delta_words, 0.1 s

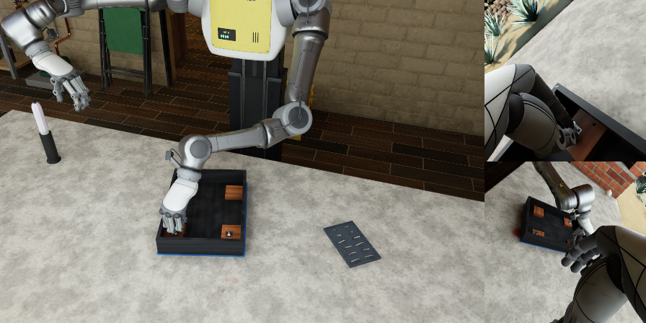R -499 570 1080, 0 100 0, 88 0 -48, 79, tips 11 4 134, 25 98 136, 6 99 136, -11 99 131. L -184 823 806, -1 100 -4, 41 4 91, 0, tips 17 -40 134, 18 -60 135, 7 -47 78, -11 -43 69. Base. Camera 863, 0 59 81, 100 0 0

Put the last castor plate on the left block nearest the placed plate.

R right 0 open 1t499500500i500500500m500500500r500500500 L right 0 open 4t499504500i499496500m500500500r500500500 B500500500
